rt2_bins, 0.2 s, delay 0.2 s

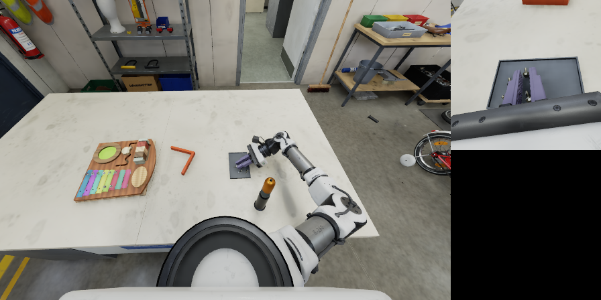R 677 -66 21, -22 82 -53, 97 25 0, 14. Base. Head 0 52. Camera 245 0 685, 62 0 -79, 0 -100 0

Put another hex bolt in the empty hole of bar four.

0 128 129 128 128 128 128 234 128 128 128 128 128
